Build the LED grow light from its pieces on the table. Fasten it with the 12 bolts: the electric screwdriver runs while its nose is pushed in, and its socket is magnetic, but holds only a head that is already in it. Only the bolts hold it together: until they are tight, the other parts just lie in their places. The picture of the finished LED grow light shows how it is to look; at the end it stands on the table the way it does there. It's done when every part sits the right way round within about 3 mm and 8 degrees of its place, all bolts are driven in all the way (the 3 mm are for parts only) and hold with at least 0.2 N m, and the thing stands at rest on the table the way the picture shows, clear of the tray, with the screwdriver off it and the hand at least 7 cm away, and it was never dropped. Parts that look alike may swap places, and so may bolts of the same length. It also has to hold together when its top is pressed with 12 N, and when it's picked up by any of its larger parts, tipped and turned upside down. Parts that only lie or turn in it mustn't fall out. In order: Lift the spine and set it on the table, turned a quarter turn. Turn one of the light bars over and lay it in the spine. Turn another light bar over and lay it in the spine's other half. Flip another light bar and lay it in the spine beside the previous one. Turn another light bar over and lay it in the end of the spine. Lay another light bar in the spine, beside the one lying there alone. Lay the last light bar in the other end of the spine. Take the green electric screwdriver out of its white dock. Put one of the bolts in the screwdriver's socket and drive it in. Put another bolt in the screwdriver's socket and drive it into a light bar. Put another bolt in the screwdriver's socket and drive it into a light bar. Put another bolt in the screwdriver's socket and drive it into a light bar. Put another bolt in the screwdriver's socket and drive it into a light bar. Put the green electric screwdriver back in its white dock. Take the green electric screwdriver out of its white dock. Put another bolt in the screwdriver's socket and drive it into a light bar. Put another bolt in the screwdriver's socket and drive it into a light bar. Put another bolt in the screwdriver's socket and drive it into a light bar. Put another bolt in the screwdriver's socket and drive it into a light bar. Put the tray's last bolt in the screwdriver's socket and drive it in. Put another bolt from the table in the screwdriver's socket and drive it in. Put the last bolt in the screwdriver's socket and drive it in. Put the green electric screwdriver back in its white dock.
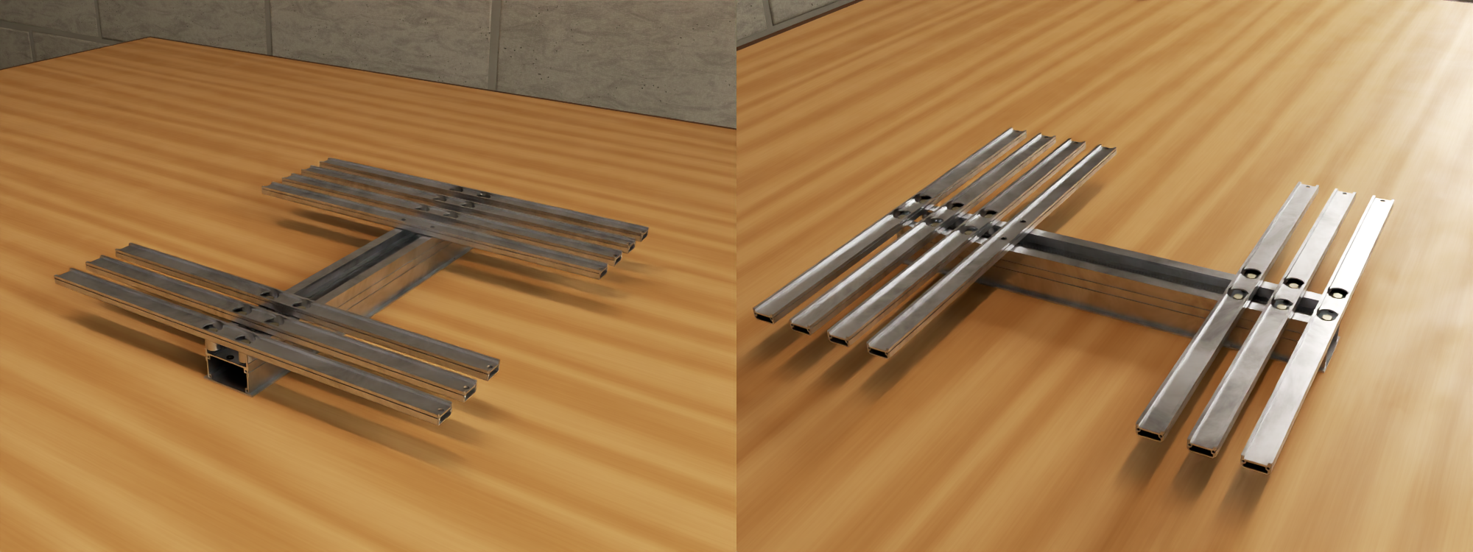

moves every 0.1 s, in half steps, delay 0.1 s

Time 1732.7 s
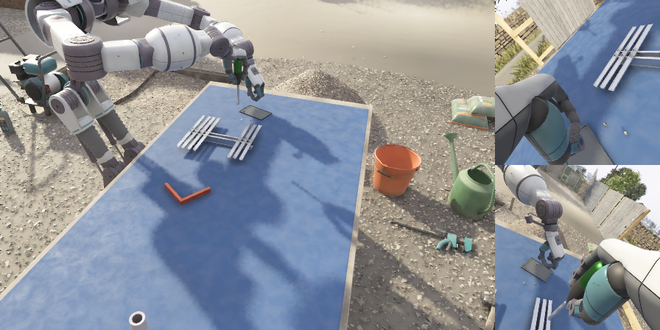C536 R496657623513598515556480580021t522536653i534577655m509577654e384604530 L515714686501600500428501569000t524450633i528435635m509445584e435648802

R517492541500472500500 L491484483509488467500
R520492546500466500500 L490486482513504457500
R523490552500460500500 L488484481517516450500
R524492556500458500500e568516559 L485484481518522446500
R524490556500460500500 L487484482520524444500
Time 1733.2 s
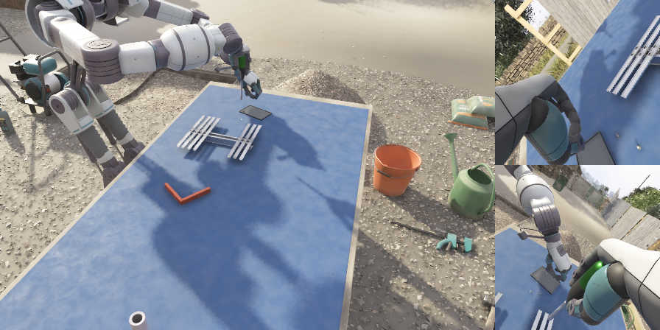C536 R501655636508598519527479594021t522536653i534577655m509577654e398610541 L514708682538592509432521570000t524450633i528435635m509445584e432653802

R523490557499460499500 L487488482520524444500
R522488556499460499500 L488486483520526444500e480520506
R523490557500460500500 L488490483520526444500
R523494560499464501500e562500583 L490490485520526444500
R520498566499470501500 L488492483518526446500
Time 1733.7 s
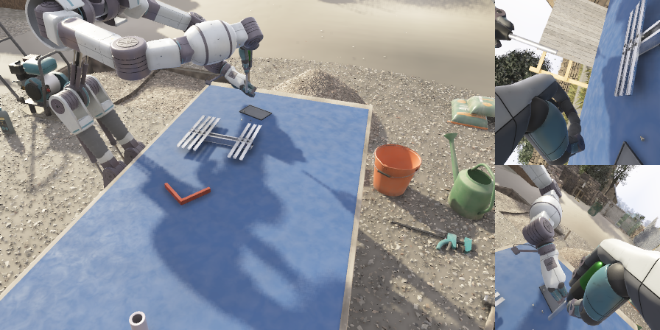C536 R506653649502598521497479598021t522536653i534577655m509577654e414613560 L513704678575566510459533585000t524450633i528435635m509445584e427659804

R516502573499478499500e549496576 L491490486518526446500
R514506579499484499500 L493492487518524449500
R511512576 L494494489516520454500
R506520566500496500500i497484494e525508546 L494498492513516463500
R503520547 L497498494511512474500
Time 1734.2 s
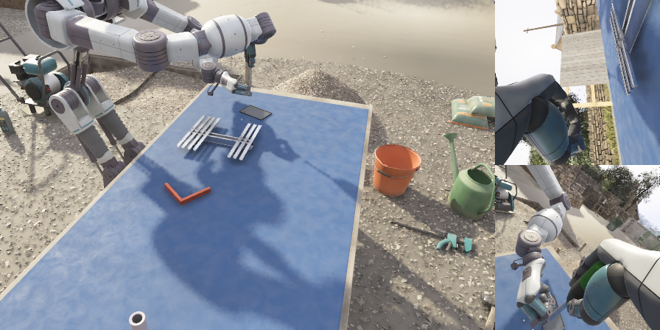C536 R510657669499598520481480596021t522536653i534577655m509577654e424614577 L512700674597525499493530595000t524450633i528435635m509445584e421665805

R501516528500500500500 L498500496507508484500
R500512511 L500498497503504491500
R500508503t504528491i497483494 L499500499
hold
R500500500
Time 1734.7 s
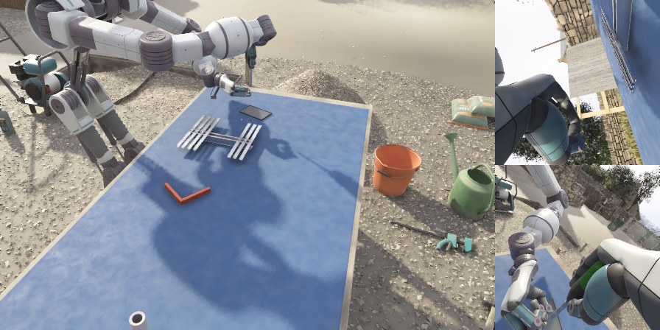C536 R510660673499598520481480596021t522536653i534577655m509577654e425615579 L511699673598518496499527596000t524450633i528435635m509445584e420666805

hold
hold
Rt504527491
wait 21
R499502499
R499508499
R500516497
R500520497500500497500
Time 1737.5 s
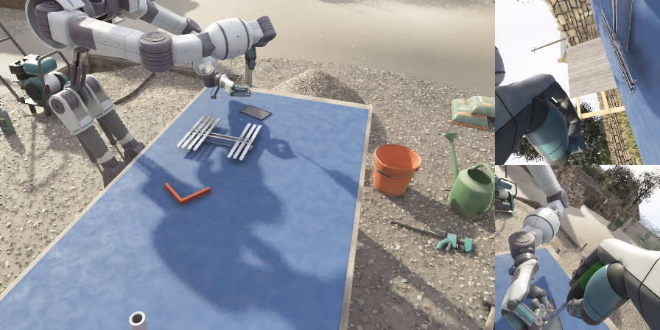C536 R510662672499598520481480596021t522536653i534577655m509577654e425617579 L511699673598518496499527596000t524450633i528435635m509445584e420666805

R500520497
R499514499
R500508500
R499504501
Re500494500
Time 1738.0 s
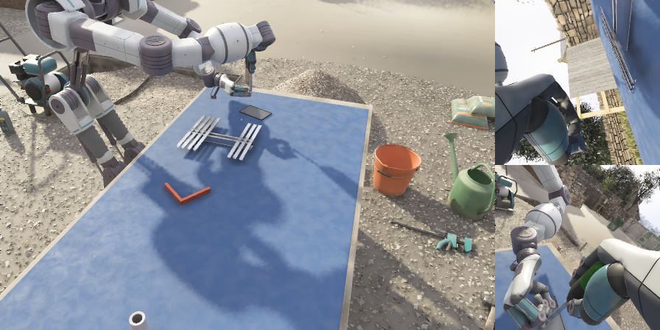C536 R510665672500598520481480596021t522536653i534577655m509577654e425619579 L511699673598518496499527596000t524450633i528435635m509445584e420666805

hold
hold
hold
hold
L500498500
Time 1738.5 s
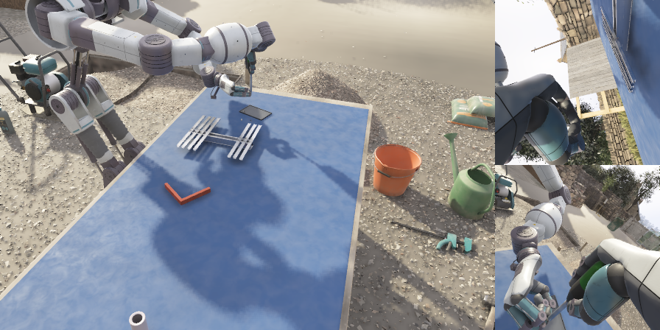C536 R510666672500598520481480596021t522536653i534577655m509577654e425618579 L511699673598518496499527596000t524450633i528435635m509445584e420666805

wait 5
R500500500
hold
hold
R500498500
R500500500
hold
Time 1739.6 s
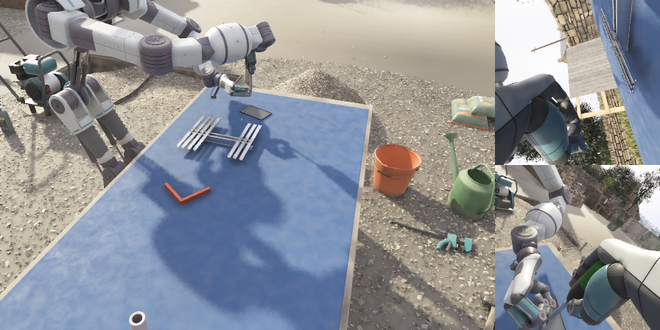C536 R510666672500598520481480596021t522536653i534577655m509577654e425618579 L511699673598518496499527596000t524450633i528435635m509445584e420666805

R501500501
hold
R499500501
hold
hold
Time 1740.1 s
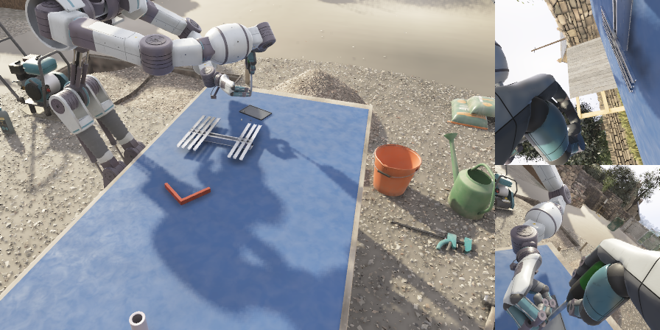C536 R510666673500598520481480596021t522536653i534577655m509577654e425619579 L511699673598518496499527596000t524450633i528435635m509445584e420666805

hold
hold
R500498500
hold
hold
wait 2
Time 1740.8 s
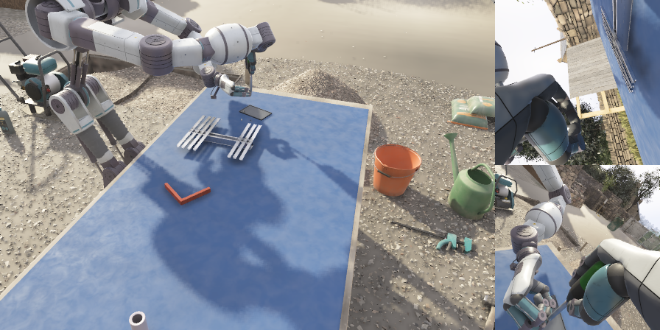C536 R510666673500598520481480596021t522536653i534577655m509577654e425619579 L511699673598518496499527596000t524450633i528435635m509445584e420666805

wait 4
R500500500500502500500
R499500501501514501500
R497500500501526501500
R496498499500532500500
R496496499500532500500m500491496
R496498502500532500500e480484460
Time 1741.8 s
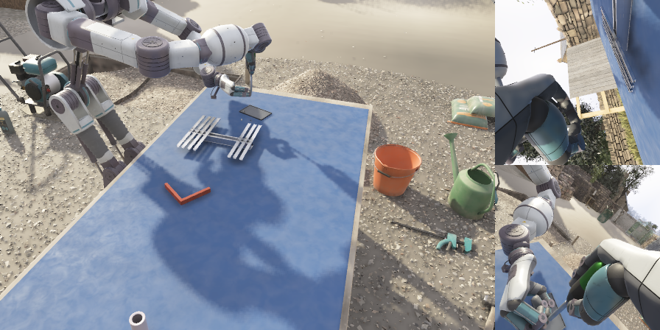C536 R510666672503598520498480598021t521536653i534577655m509577654e421618571 L511699673598518496499527596000t525450633i528435635m509445584e420666805

R499500501501532499500
R497500503501532499500
R497496500501534499500
R496498502500534500500e484464471
R497498500500532500500i497484494
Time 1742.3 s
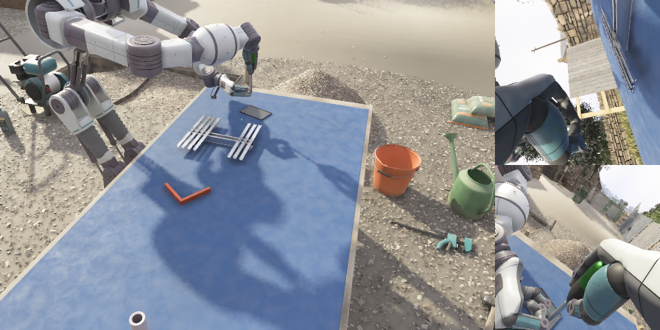C536 R510667673509598518529480594021t521536653i534577655m509577654e417612563 L511699673598518496499527596000t525450633i528435634m509445584e420666805

R497498503500532500500e490450482
R499500501500534500500
R499500501500534500500t504528491
R496498502500532500500m499490496e496428499
R496498502501532499500
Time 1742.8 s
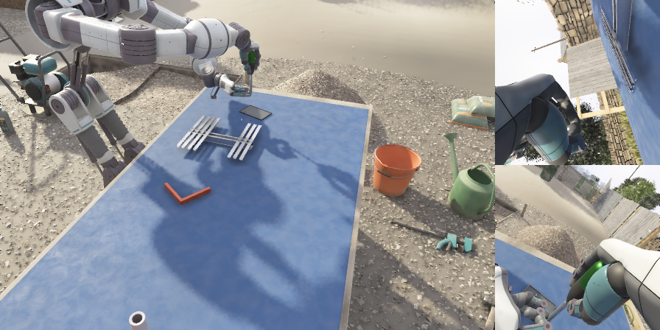C536 R510667673513598515554480582020t522536653i534577655m509577654e415598560 L511699673598518496499527596000t525450633i528435635m509445584e420666805

R497498503500532500500
R497498503500532500500
R497498503499532499500e502452516
R499500501499532499500
R499498501500532500500
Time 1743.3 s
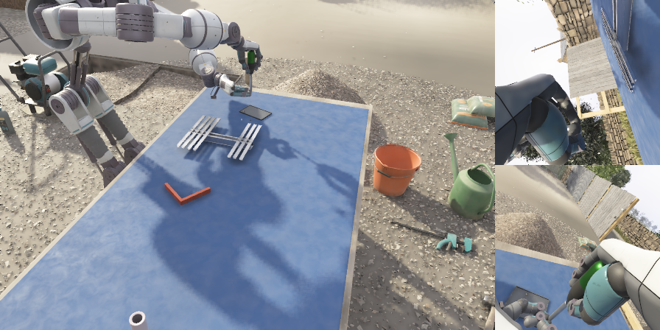C536 R510667673518598510575480563020t521536653i534577655m509577654e415585563 L511699673598518496499527596000t525450633i528435635m509445584e420666805

R500500500500534500500
R499498501500534500500e506518505
R500498503499532499500
R500498503499532499500
R500504503500534500500
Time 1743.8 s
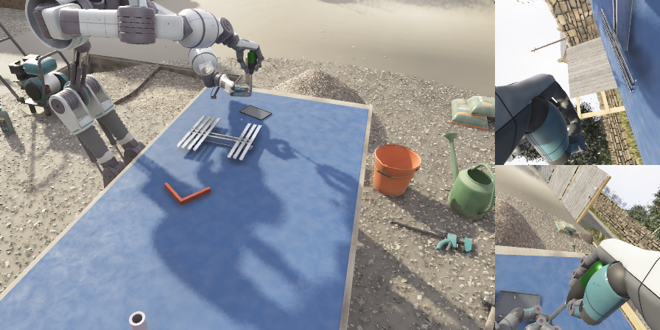C536 R510666673520598506588480542020t521536653i534577655m509577654e416590564 L512699673598517496499527596000t525450633i528435635m509445584e420666805

R500498503500534500500e515508519
R500496503499532499500
R500498503499532499500
R499498504499534499500
R500498503497534500500e519498535
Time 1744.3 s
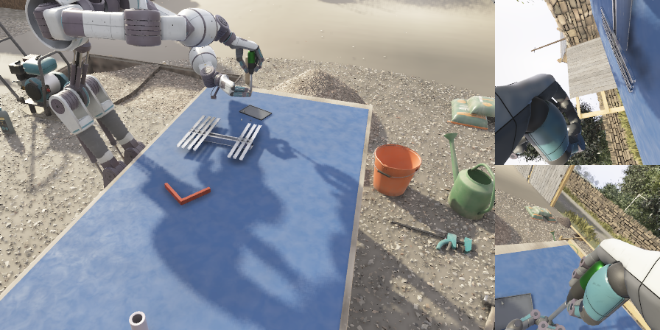C536 R510667673521598501597479515020t521536653i534577655m509577654e420592570 L512699673598518496499527596000t525450633i528435635m509445584e420666805

R500500503499534501500
R500498503499532501500
R499500501499532499500
R499500501499530499500e517498538
R499498501500520500500
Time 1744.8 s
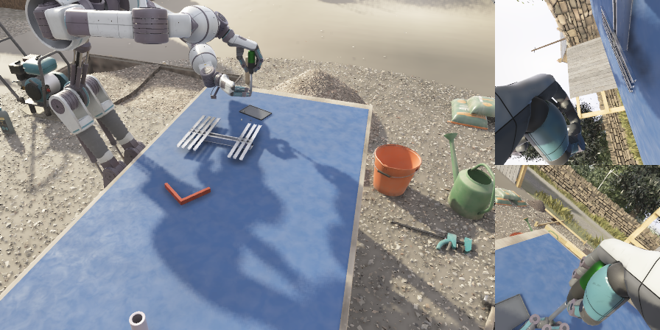C536 R510667673520598494597479487020t521536653i534577655m509577654e425593578 L511699673598518497499527596000t525450633i528435635m509445584e420666805

R500494503499508501500
R500498500t505528491
R500492500
R499486499
R499482499
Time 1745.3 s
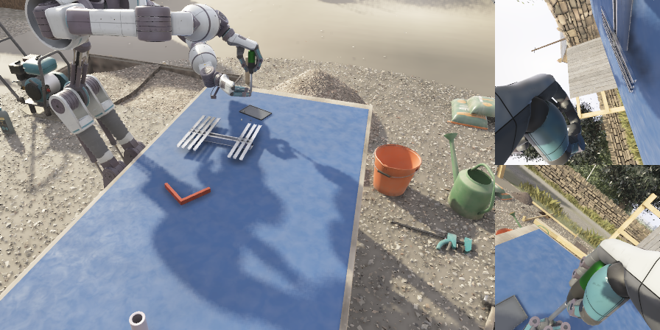C536 R510666674519598493596480482020t522536653i534577655m509576654e425591580 L511699673598518496499527596000t525450633i528435634m509445584e420666805

R500476500i497483494 Li500502499
R500472500 Lt500497499i500503499m500500499
R500474500 Lt500496498m500500498
R500480500 Li500503499m500500497
Lt501495497i501504498m500500497
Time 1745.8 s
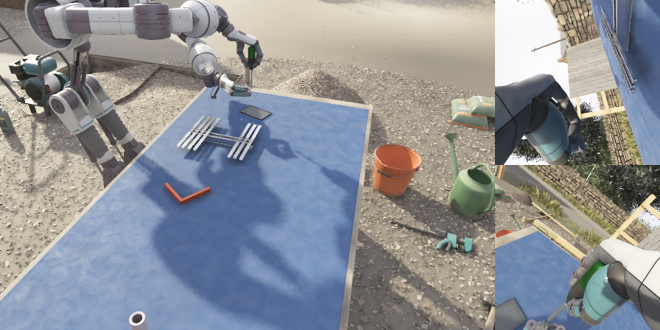C536 R510660674519598493596480482020t522536653i534577655m509576654e425589579 L511699673598518496499527596000t524450633i528436634m509445582e420666805

Lm500499497
Lt501495498
Lm500500498
Rt504527491 Lm500500499
hold
hold
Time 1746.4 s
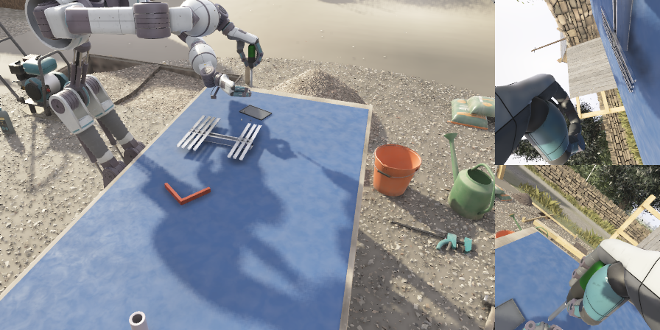C536 R510660674519598493596480482020t522536653i534577655m509576654e425589579 L511699673598518496499527596000t525450633i528436634m509444579e420666805

Rt504528491
hold
hold
hold
hold
hold
hold
Rt504527491
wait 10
Rt503528491
hold
hold
